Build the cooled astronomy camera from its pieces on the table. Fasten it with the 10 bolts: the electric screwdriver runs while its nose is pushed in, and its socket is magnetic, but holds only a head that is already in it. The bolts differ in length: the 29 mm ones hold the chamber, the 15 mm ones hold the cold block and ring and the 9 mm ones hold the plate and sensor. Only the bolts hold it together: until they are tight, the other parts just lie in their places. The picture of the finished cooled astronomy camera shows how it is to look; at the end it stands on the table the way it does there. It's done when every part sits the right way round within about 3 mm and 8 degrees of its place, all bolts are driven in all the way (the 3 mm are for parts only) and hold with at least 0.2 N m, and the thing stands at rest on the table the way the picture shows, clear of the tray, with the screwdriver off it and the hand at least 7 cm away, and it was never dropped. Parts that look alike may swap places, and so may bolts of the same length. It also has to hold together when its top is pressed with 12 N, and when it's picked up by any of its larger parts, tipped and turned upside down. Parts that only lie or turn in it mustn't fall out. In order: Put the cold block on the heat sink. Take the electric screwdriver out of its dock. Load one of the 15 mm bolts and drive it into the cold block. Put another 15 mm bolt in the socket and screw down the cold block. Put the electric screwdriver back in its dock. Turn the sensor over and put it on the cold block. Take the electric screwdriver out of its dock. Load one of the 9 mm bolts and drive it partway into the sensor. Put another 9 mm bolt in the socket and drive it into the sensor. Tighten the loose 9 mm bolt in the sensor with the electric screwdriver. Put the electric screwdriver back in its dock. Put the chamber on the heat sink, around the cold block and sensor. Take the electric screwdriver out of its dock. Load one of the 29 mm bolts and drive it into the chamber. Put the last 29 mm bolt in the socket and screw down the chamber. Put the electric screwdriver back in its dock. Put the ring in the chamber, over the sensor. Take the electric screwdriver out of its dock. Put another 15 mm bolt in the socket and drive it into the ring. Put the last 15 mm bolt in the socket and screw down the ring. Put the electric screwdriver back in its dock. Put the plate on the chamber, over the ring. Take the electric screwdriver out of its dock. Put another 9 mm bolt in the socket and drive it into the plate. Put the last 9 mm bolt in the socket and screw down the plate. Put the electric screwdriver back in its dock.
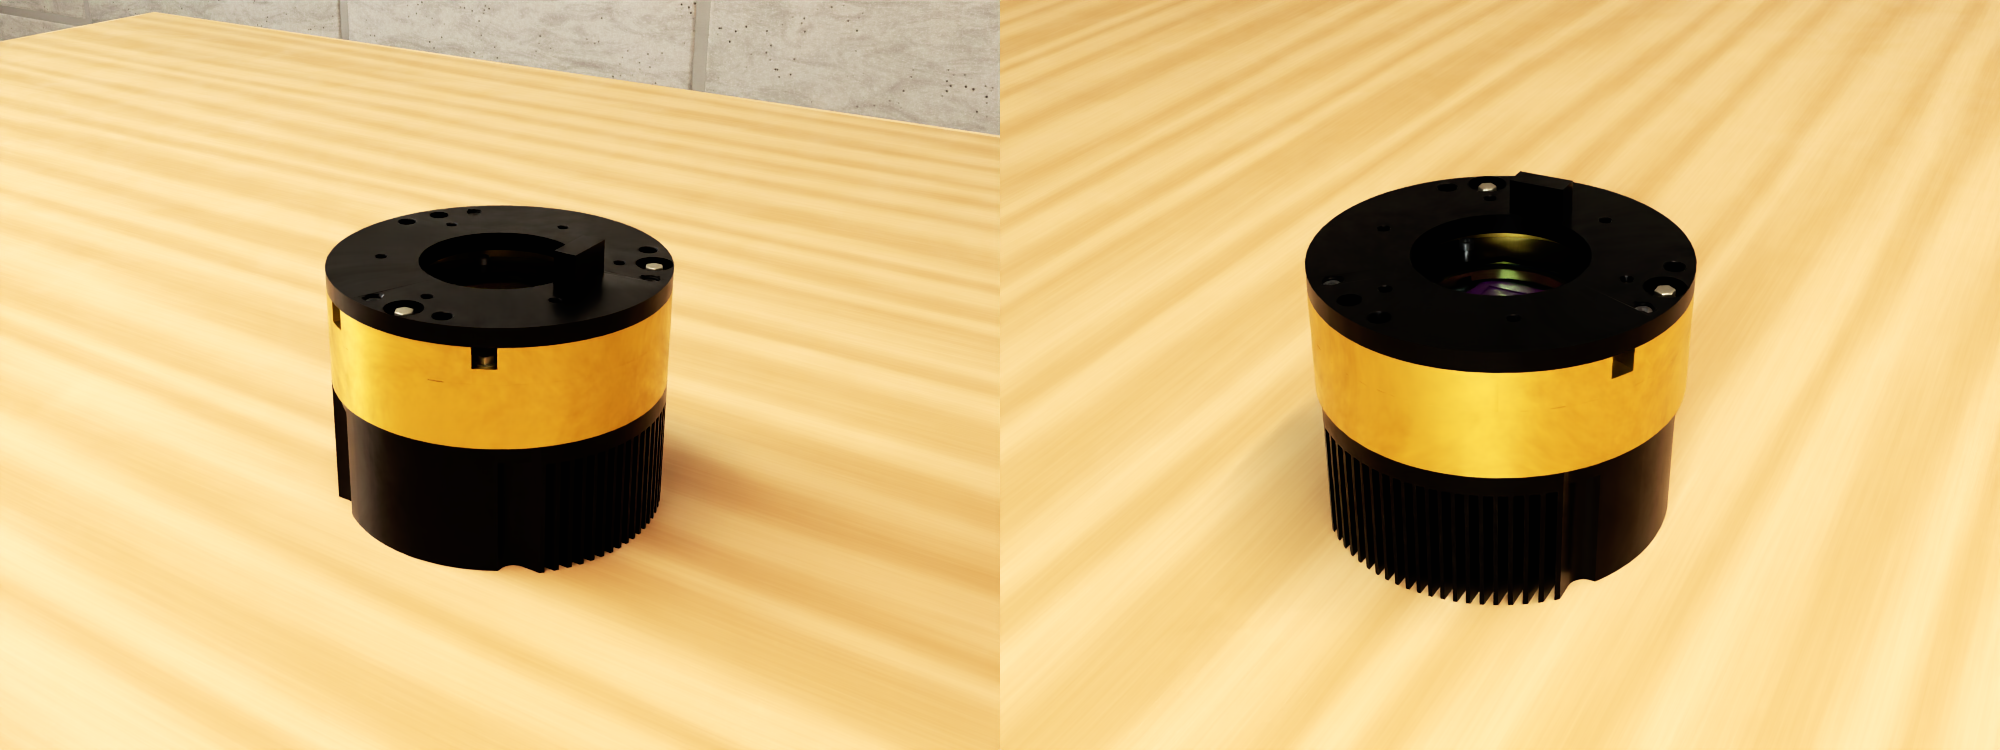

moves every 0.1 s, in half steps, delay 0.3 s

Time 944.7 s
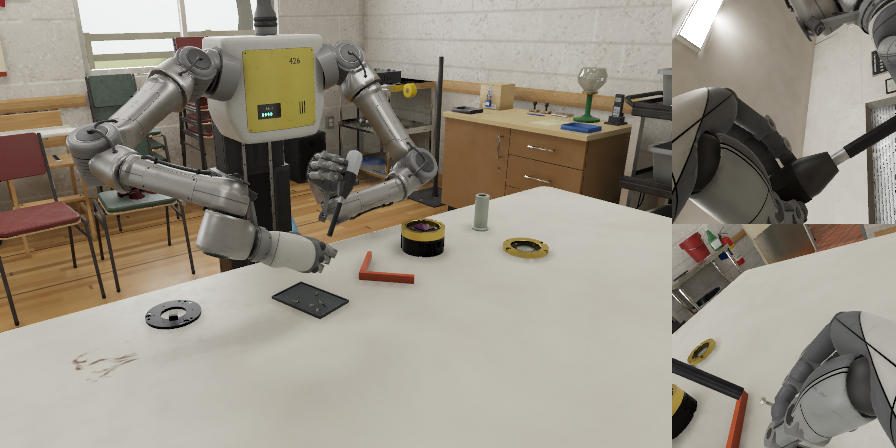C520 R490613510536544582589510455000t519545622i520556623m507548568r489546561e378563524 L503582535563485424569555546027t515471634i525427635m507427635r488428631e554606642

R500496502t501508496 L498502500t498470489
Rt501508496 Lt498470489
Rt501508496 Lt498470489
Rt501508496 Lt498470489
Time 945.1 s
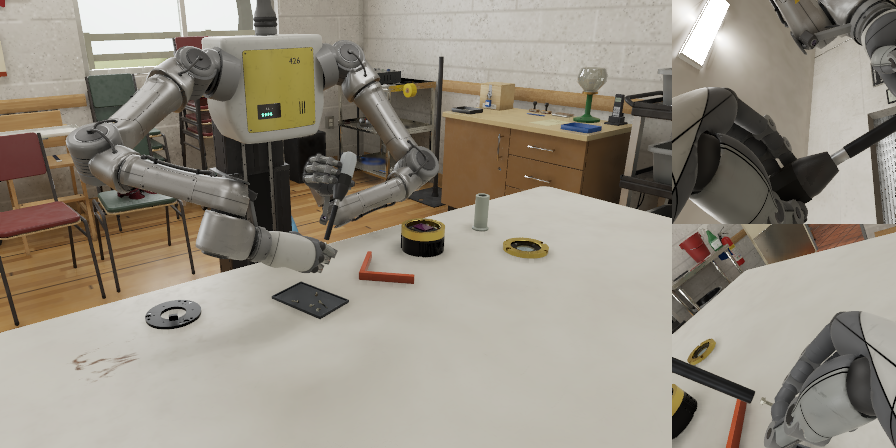C520 R490613510536544582589510455000t519545622i520556623m507548568r489546561e378563524 L501582533560482422573551545027t515471634i525427635m507427635r488428631e555604640

Rt501508496 Lt498470489
Rt501508496 Lt498470489
Rt501508496 Lt498470489
Rt501508496 Lt498470489
Rt501508496 Lt498470489
Rt501508496 Lt498470489
Rt501508496 Lt498470489
Rt501508496 Lt498470489
Rt501508496 Lt498470489
Rt501508496 Lt498470489
Rt501508496 L500498502t498470489
Rt501508496 L500498500t498470489
Rt501508496 L500500498t498470489
Rt501508496 L498500500t498470489
Rt501508496 L498500500t498470489
Rt501508496 L498500500t498470489
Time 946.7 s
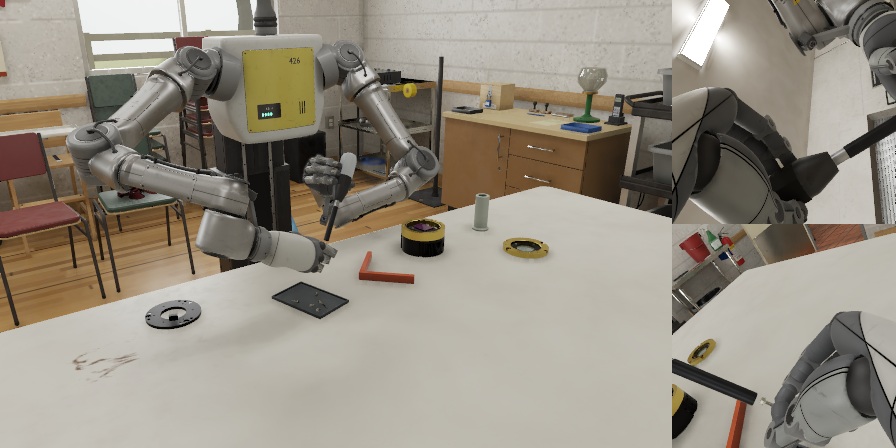C520 R490613510536544582589510455000t519545622i520556623m507548568r489546561e378563524 L501583532560482422573551545027t515471634i525427635m507427635r488428631e555604639

Rt501508496 Lt498470489
Rt501508496 L498498502t498470489
Rt501508496 Lt498470489
Rt501508496 L500498502t498470489
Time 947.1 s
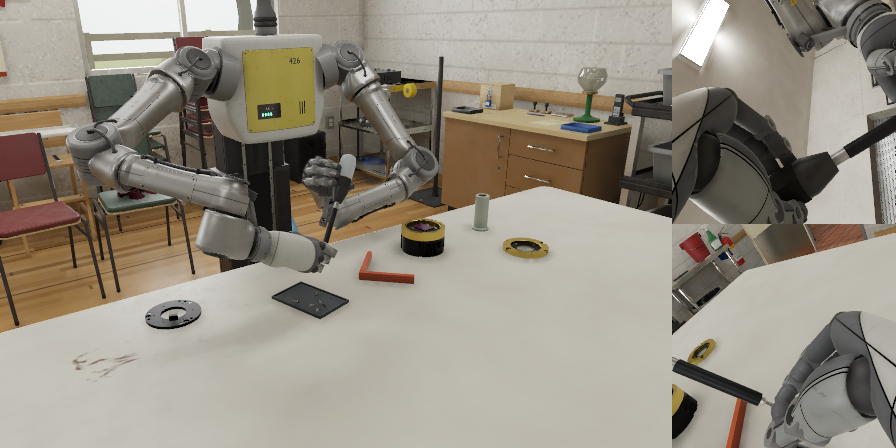C520 R490613510536544582589510455000t519545622i520556623m507548568r489546561e378563524 L500584532560482422573551545027t515471634i525427635m507427635r488428631e554604639

Rt501508496 Lt498470489
Rt501508496 Lt498470489
Rt501508496 Lt498470489
Rt501508496 Lt498470489
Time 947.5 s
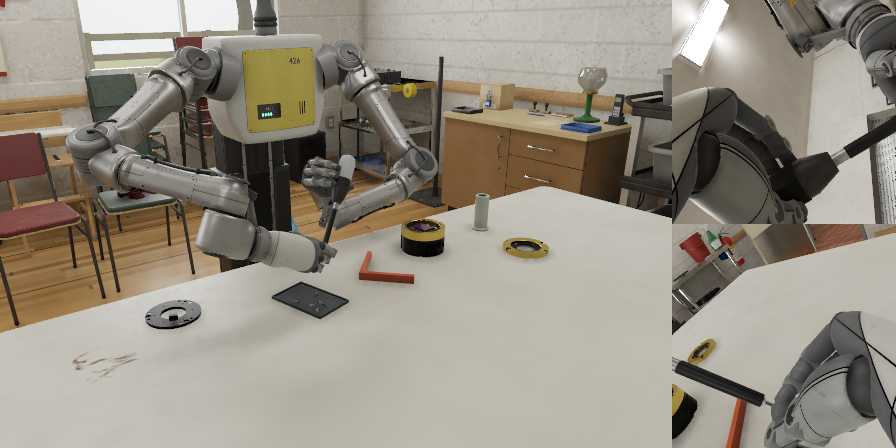C520 R490613510536544582589510455000t519545622i520556623m507548568r489546561e378563524 L500584531560482422573551545027t515471634i525427635m507427635r488428631e554604639

Rt501508496 Lt498470489
Rt501508496 Lt498470489
Rt501508496 Lt498470489
Rt500508496 Lt498470489
Rt500508496 Lt498470489
Rt500508496 Lt498470489
Rt500508496 Lt498470489
Rt500508496 Lt498470489
Rt500508496 Lt498470489
Rt500508496 Lt498470489
Rt500508496i501496498 Lt498470489
Rt500506496i501497499 Lt498470489
Rt500505497i500498499 Lt498470489
Rt500505497 Lt497470489
Rt500504498m500500501r500500501 Lt497470489
Rt500504498i500499500m500500502r500499502 Lt497470489
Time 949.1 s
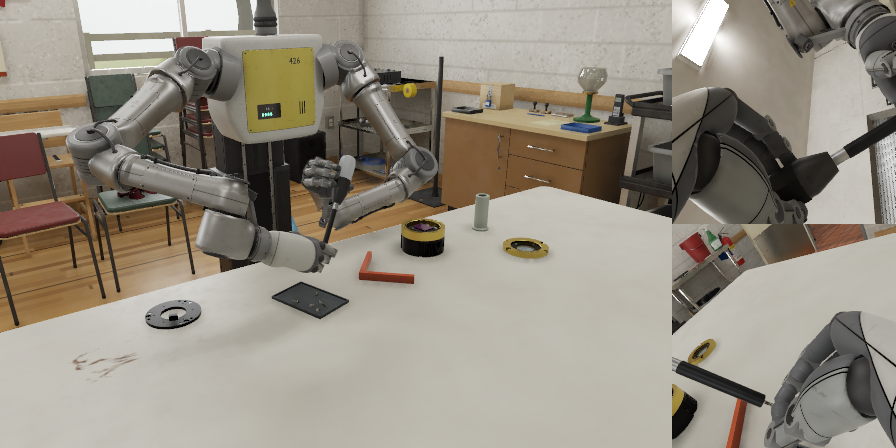C520 R490613510536544582589510455000t519545622i520556623m507548568r489546561e378563524 L500584531560482422573551545027t515471634i525427635m507427635r488428631e554604639

Rt500504498m500500503 Lt497470489
Rt500503498r500499502 Lt497470489
Rm500499502 Lt497470489
Rt500503499m500499502r500500502 Lt497470489
Rt500503499 L501496504t497470489
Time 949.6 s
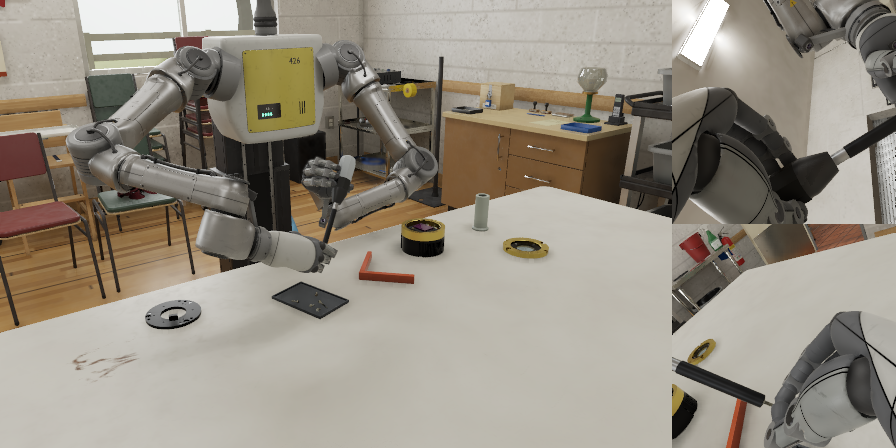C520 R490613510536544582589510455000t519545622i520556623m507548570r489545563e378563524 L500584531560482422573551545027t515471634i525427635m507427635r488428631e554604639

Rt500503499 L501494506t497470489
Rt500503499m500500501 L503490509t497470489
Rt500503499i501497499r500499500 L503488509t497470489
Rt500503499 L503488509t497470489
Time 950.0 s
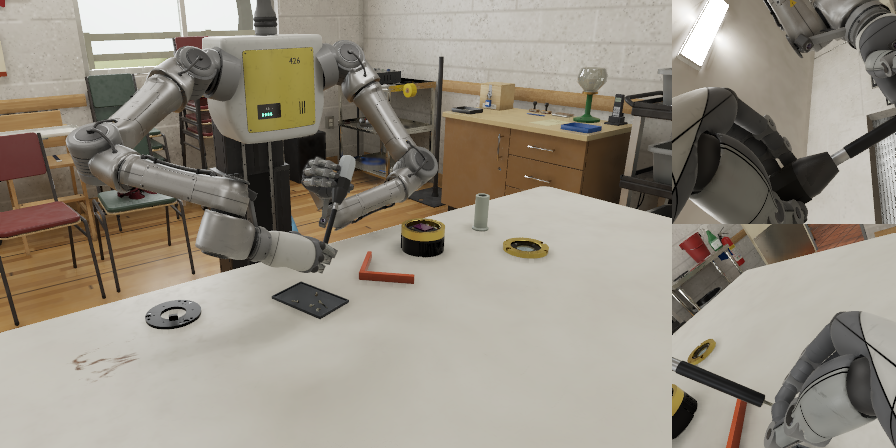C520 R490613510536544582589510455000t519545622i519557624m507547572r489545564e378563524 L500584531560482422573551545027t515471634i525427635m507427635r488428631e554604639

Rt499503499 L503490507t497470489
Rt499503499 Lt497470489
Rt499503499 L501496504t497470489
Rt500503499 Lt497470489
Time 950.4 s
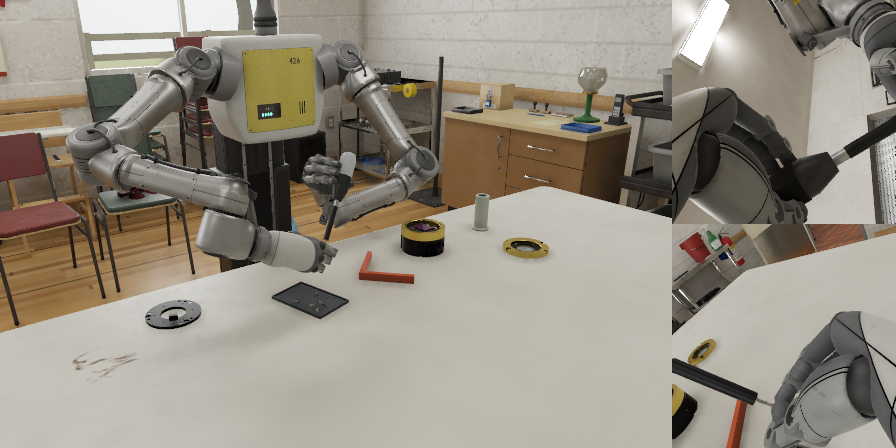C520 R490613510536544582589510455000t519545622i520557624m507547573r489545565e378563524 L500582532560483422573551545027t515471634i525427635m507427635r488428631e555604639

Rt500503498i500497498r500500501 Lt497470489r501504499
Rt500503498m500500501 Lt497470489
Rt499503499 Lt497470489
Rt499503499 Lt497470489r500504499
